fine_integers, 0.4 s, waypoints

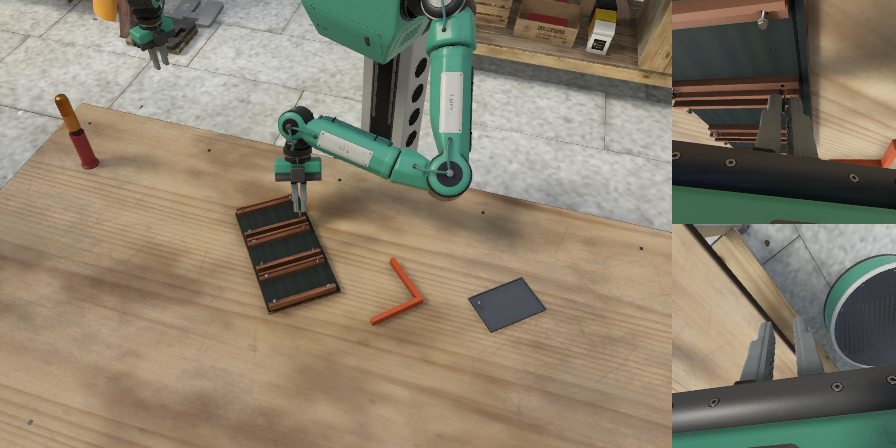R 431 -441 159, 0 0 -100, -100 5 0, 18. L 522 167 61, 35 31 -88, -67 75 0, 6. Base. Camera 1186 827 1122, -49 -40 -77, -64 77 0
43074,-44084,15929,21629,-22765,33,1814,52189,16677,6052,-9545,25014,2346,605,0,0,0

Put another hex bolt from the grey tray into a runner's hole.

43073,-44072,15934,21622,-22758,51,1814,52344,16541,5267,-9545,25015,2345,365,-1,-1,0
